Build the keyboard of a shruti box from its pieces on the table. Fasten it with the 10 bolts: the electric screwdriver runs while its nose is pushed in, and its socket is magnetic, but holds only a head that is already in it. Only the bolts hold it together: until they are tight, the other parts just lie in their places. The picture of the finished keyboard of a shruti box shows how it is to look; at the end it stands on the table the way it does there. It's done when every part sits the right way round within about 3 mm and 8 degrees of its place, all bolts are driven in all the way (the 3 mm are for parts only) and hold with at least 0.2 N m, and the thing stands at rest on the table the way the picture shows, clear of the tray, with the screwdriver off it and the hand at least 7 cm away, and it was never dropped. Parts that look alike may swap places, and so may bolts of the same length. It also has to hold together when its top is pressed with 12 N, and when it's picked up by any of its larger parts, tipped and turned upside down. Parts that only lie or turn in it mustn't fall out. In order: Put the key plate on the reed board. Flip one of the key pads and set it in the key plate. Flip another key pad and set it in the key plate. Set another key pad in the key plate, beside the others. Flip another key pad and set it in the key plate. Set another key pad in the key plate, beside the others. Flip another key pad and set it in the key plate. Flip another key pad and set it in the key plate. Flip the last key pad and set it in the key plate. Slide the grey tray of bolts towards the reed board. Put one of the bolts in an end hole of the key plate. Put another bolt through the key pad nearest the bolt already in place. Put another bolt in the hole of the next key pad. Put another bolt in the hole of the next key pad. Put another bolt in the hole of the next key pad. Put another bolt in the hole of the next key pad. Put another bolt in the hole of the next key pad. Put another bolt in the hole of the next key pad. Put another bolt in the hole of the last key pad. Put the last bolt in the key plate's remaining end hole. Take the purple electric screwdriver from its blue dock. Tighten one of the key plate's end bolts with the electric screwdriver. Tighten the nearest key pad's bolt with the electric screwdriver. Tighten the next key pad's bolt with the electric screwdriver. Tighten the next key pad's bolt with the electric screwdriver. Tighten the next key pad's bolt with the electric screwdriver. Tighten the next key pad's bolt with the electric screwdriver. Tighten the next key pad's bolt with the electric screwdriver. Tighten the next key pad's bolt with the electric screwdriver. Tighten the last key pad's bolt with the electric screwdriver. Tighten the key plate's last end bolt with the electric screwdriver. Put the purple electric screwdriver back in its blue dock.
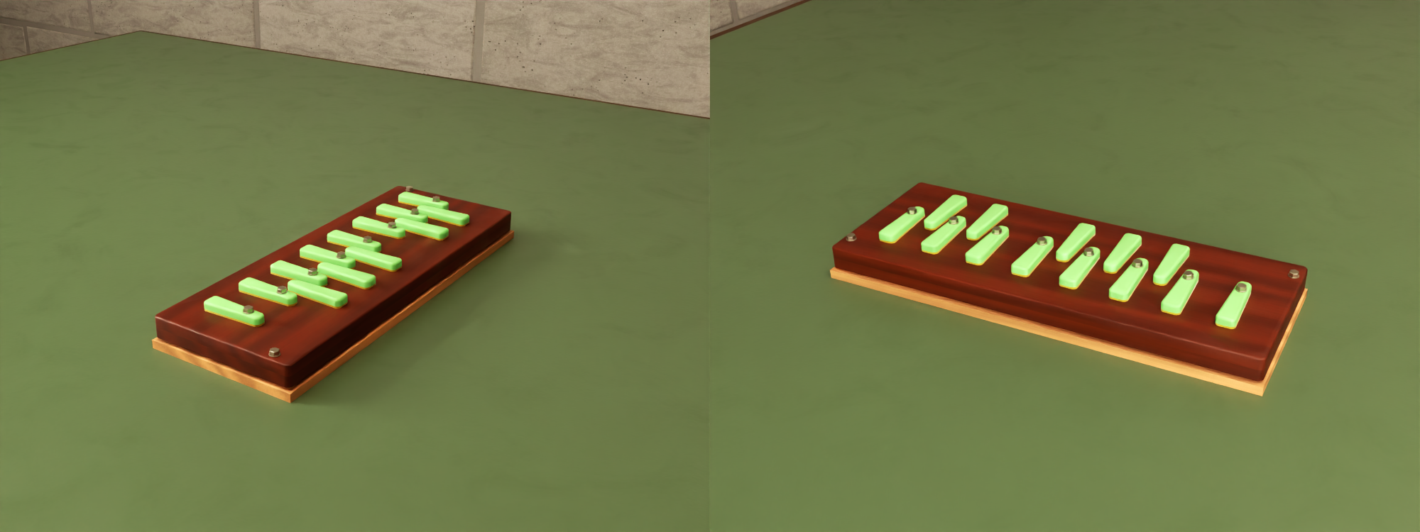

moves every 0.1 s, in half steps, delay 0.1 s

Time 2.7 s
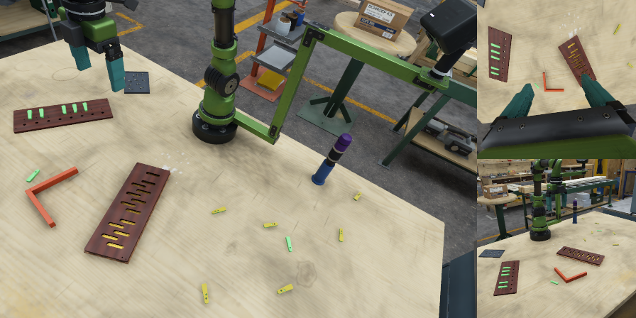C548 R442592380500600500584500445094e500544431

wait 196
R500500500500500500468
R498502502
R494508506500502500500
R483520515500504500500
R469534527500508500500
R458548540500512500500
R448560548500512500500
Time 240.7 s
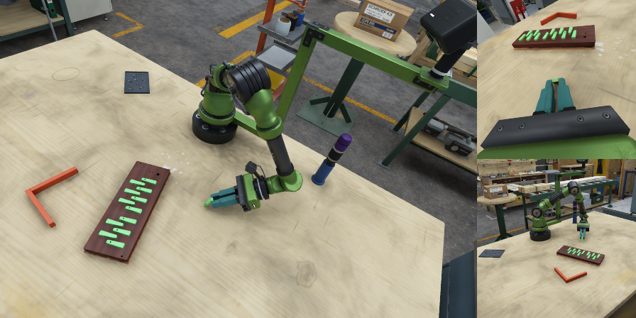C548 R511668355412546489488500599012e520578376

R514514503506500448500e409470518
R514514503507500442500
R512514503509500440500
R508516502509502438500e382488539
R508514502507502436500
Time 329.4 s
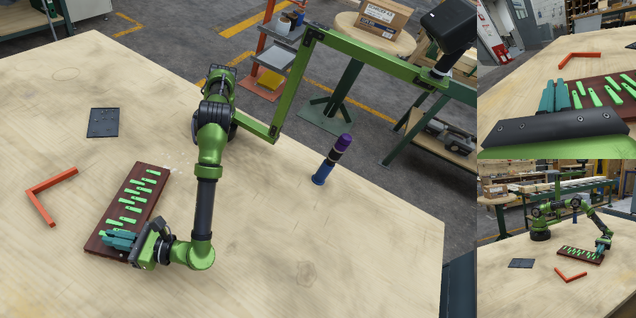C548 R449661320404517521521500598006e505598365

hold
hold
hold
hold
hold
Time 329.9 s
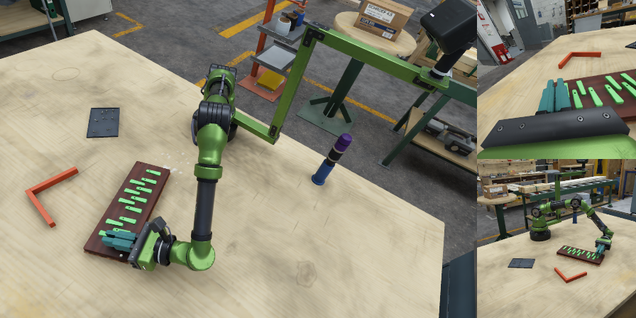C548 R449661320404518521521500598006e505598365

hold
hold
hold
hold
R500502500
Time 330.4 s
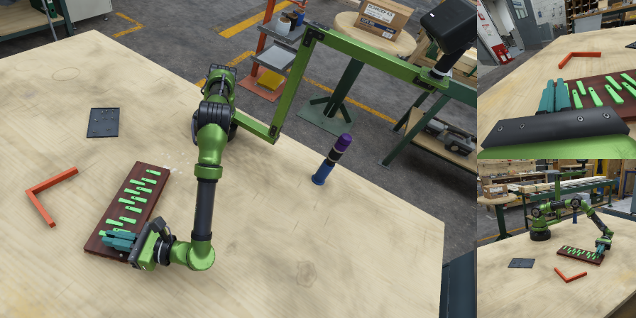C548 R449661320404518521521500598006e505598365

R500506500
R500508500e492506498
R500508500
R500506502
hold
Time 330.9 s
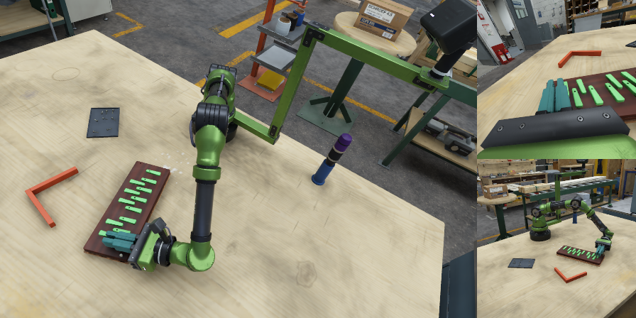C548 R449663320404518521521500598006e504599365

R500502500
hold
hold
hold
hold
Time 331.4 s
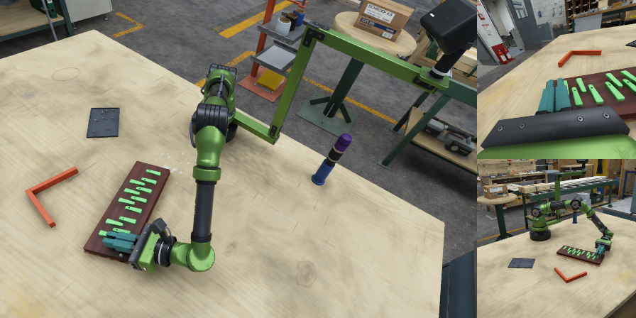C548 R449663320404517521521500598006e504599365

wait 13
R500500500500500500514
R500500500500500500507
hold
hold
hold
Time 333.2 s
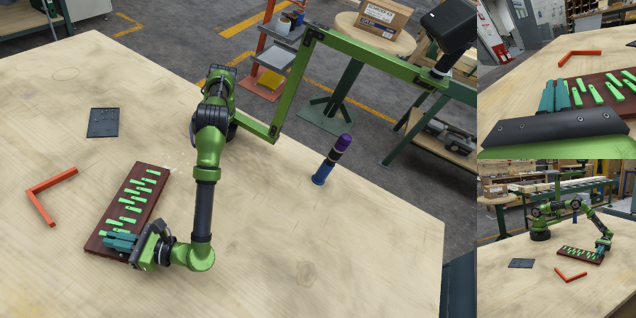C548 R449663320404517521521500598006e504600365

hold
hold
hold
R498494502
R498486506500504498500
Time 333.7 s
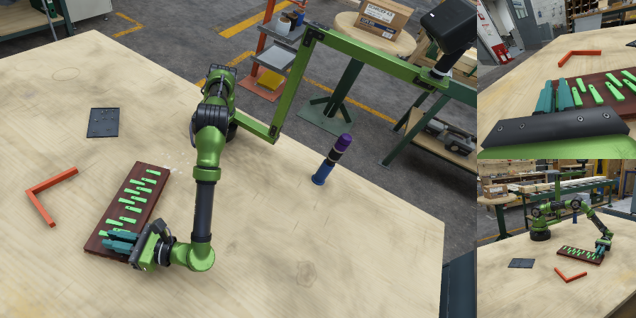C548 R449663320404517521521500598013e504600365

R495480520498516494512
R490478541495532488500
R485480559493548482500
R481486573489558478500
R480490581485564479500
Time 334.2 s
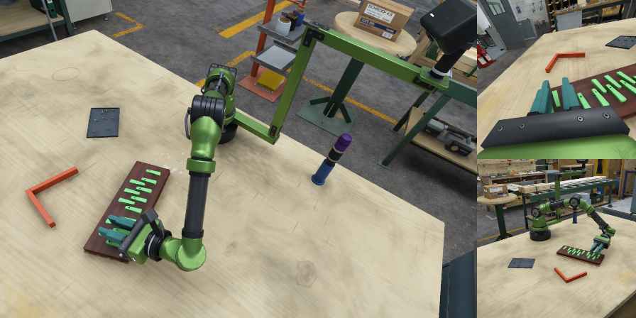C548 R447658329413526541543500590025e500595367

R480492583483568481500
R482494581481568483500e433484525
R484498579479568485500
R486498577477568487500
R485500573476568491500
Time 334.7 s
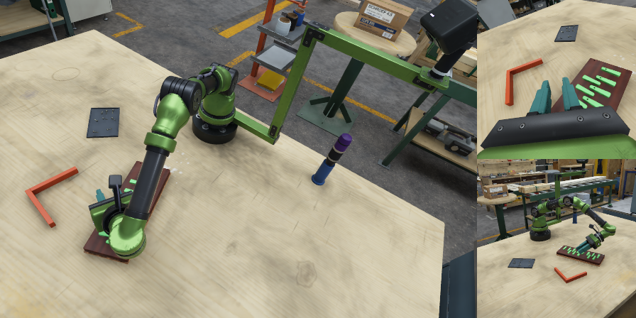C548 R441656353464552578591500542025e480588375

R483500569474566495500
R481500569474566497500
R481500569474568501500e432462579
R481500565474568503500
R479502563474566507500
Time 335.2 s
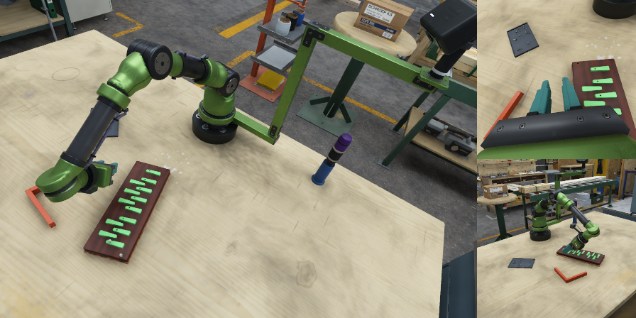C548 R437657373515572568598501478025e462578395

R477502561476566511500
R477502559479568515500
R475502559481568517500
R471502561481566519500
R469504562485566521500
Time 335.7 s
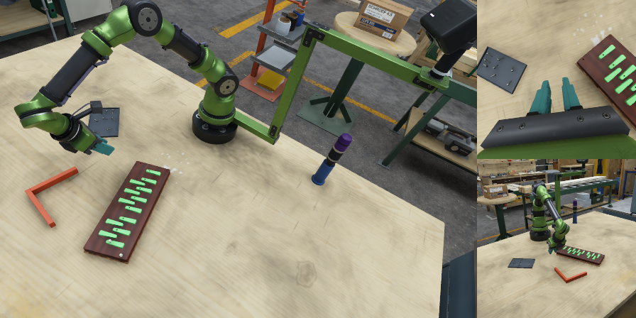C548 R430657390538587533565501424025e458566418

R467504562489568523500
R465504562491568524500
R465508564493566526500
R465512566497566528500
R463512568501566526500e524480533
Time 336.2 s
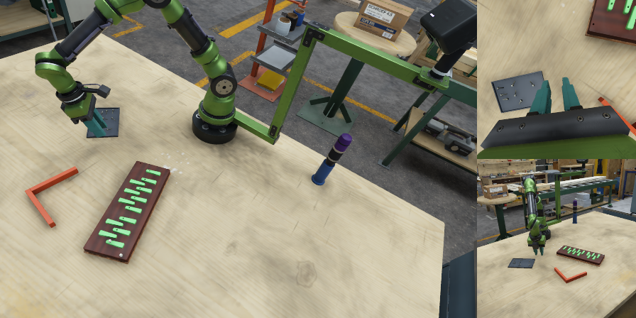C548 R422659405529596504512500401025e463559430

R463514570505566526500
R465516568507564524500
R469520562509556522500
R476522547509542516500
R485520529504526510500
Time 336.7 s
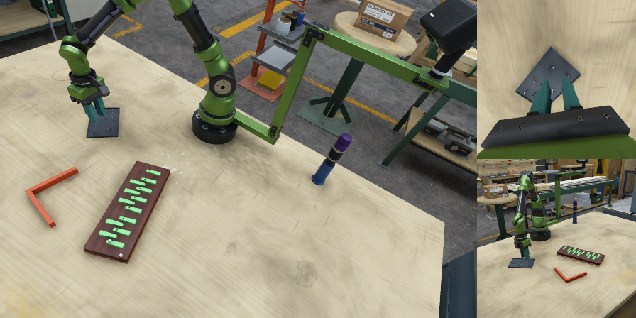C548 R411664425504600499449501414025e467555435

R493516514502514506500
R498508504
R500504498502500500500
hold
R500500500
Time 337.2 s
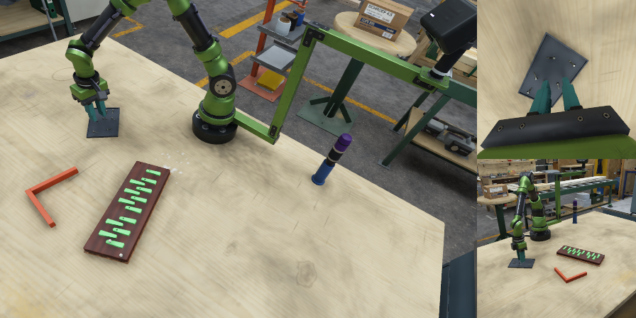C548 R410667428500600500442500419025e466556434

hold
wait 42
R500500500500502500500
R500500500500508500500
R500500502500522500500
R498500502500538500500
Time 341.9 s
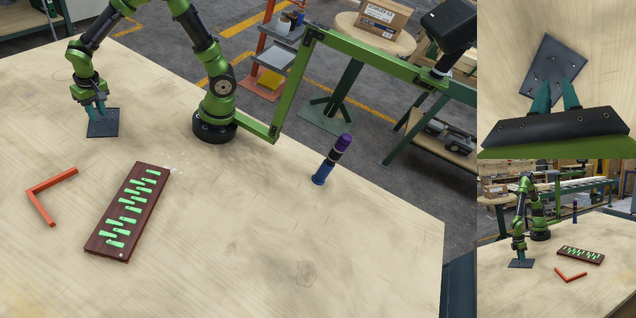C548 R410667428500600501440501420025e466556434

R498500502500554500500
R498500506500566500500
R500500506500572500500
R500500506500574500500
R500500506500574500500e502500492
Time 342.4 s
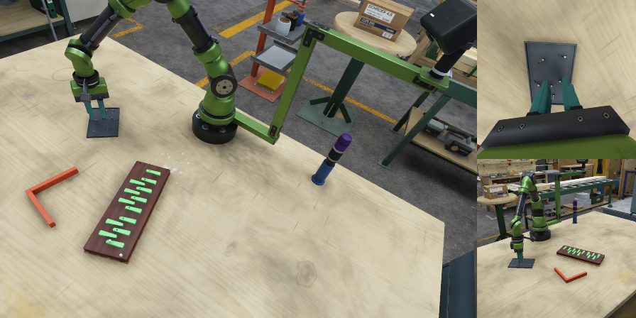C548 R410667429501600500405501469025e467556430

R498500504500572500500
R498500506500574500500
R498500506500574500500
R498500506500574500500
R498500506500574500500
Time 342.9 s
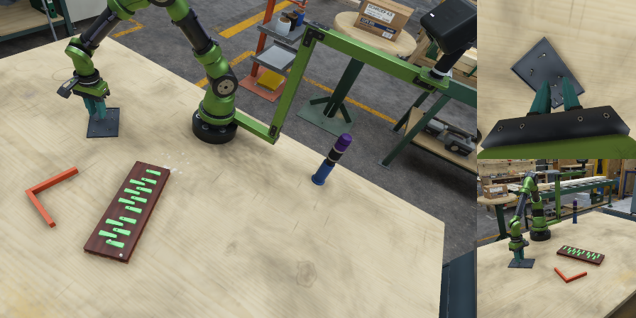C548 R409667431501600500408501538025e467557426

R498500506500574500500
R498500506500572500500
R498500506502572500500
R498502506502574500500
R498502506500572502500e499504488
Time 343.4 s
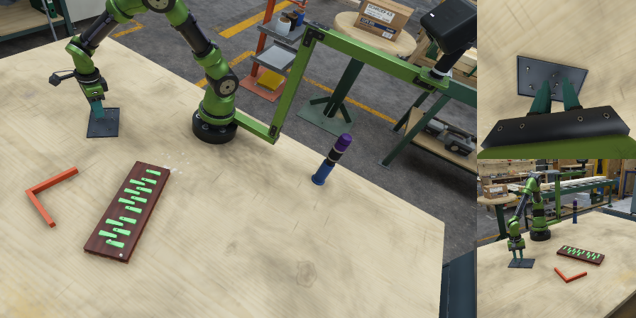C548 R409667432501600500448500586025e466558422

R500500504500566502500
R500498504500554500500
R498500502500538498500
R498500502500520500500
R500500500500508500500
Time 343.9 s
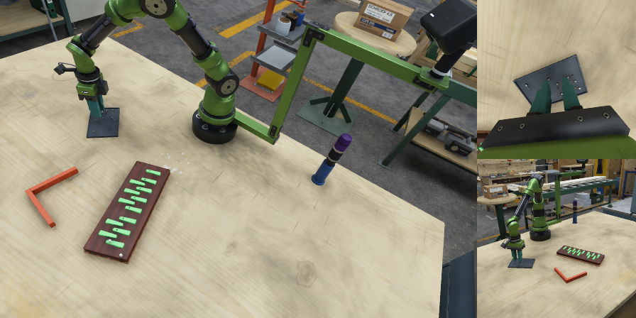C548 R409667433500600500502500600025e466559418

hold
R500500500500500500500
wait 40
R500500500500500500485
hold
R502502500
R508508500
R512512499
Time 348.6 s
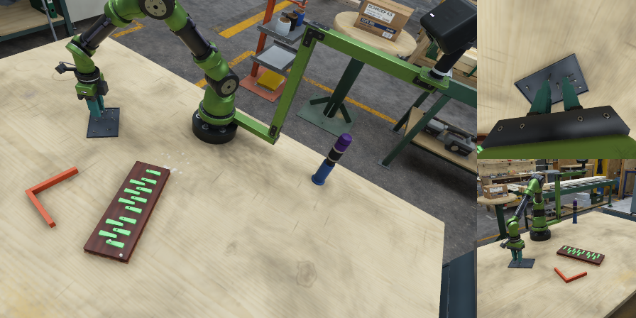C548 R409667433500600500505500600025e466560418

R514516497500502500500
R516520497
R512520499
R508518500
R502516502
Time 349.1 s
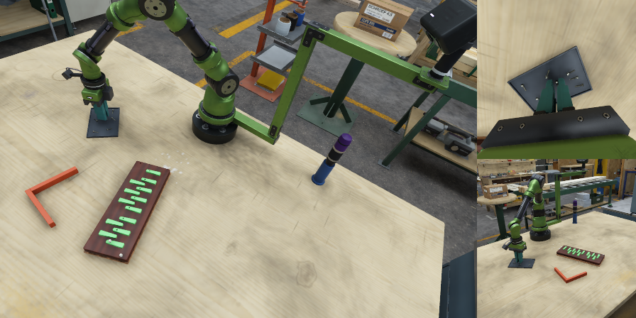C548 R412671433500600500506500600010e466560417

R500512502
R500506500
R500504498500500500490
hold
hold
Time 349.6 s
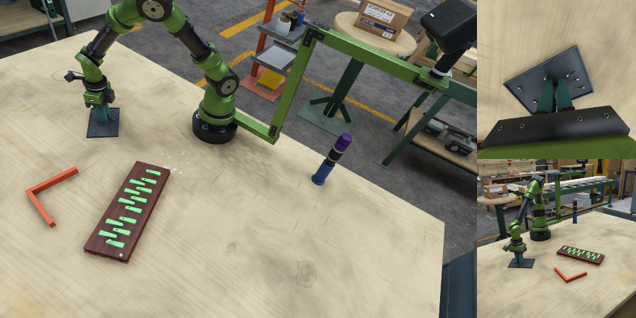C548 R413674433500600500506500600007e465561417

hold
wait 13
R504502498
R508500498
R520500493500500500500
R526500491
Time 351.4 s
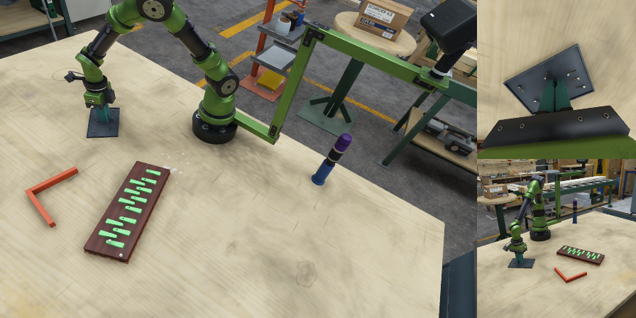C548 R413674433500600500506500600006e465561417

R518500493
R506502496500500500514
R502502498500500500504
R500500500
R500498500
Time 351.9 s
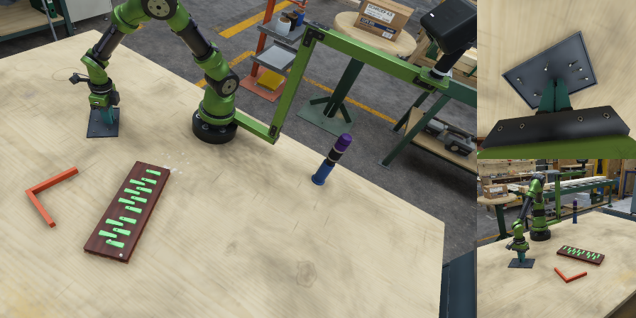C548 R417674431500600500506500600010e468559416

R496492500
R486482501500500500510
R480478501
R482484501
R488492501
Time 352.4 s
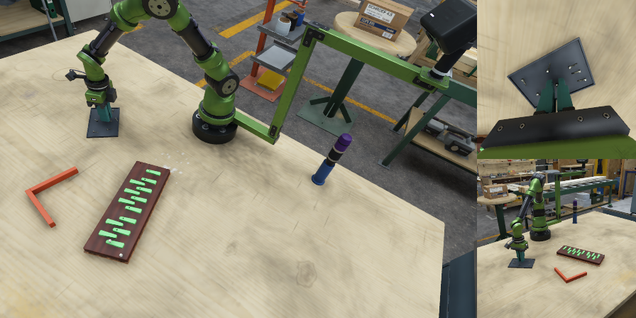C548 R415670431500600500506500600010e468559416

R494498500
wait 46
R500500500500500500488
hold
hold
hold
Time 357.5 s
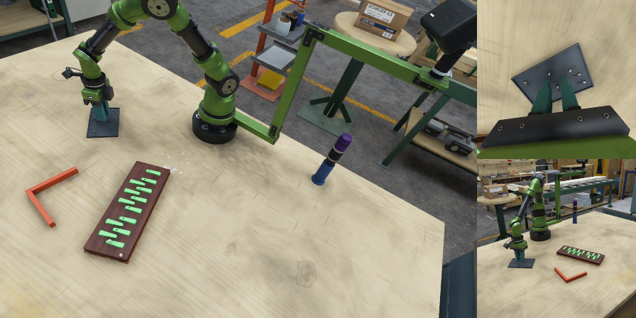C548 R413669431500600500506500600015e468559416

hold
hold
R500502500
R500506500
R500510500
R500512500
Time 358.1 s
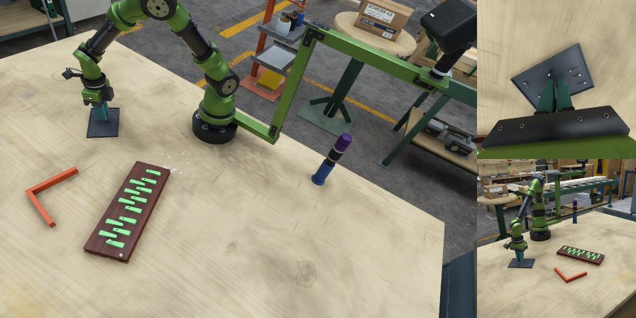C548 R413671431500600500506500600009e467559416

R500514500
R500514500
R500512500
R500508500
hold
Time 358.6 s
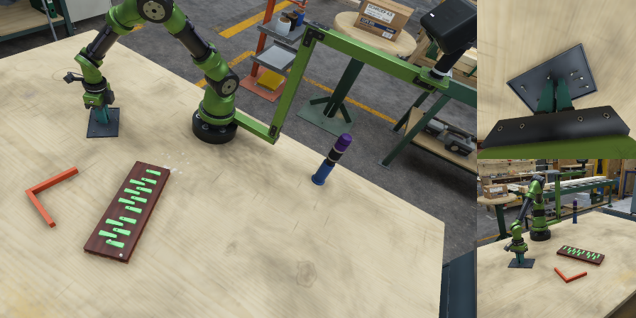C548 R413674431500600500506500600009e465561416

R500502500500500500491
hold
hold
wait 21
R500500498
R502494496500496502500
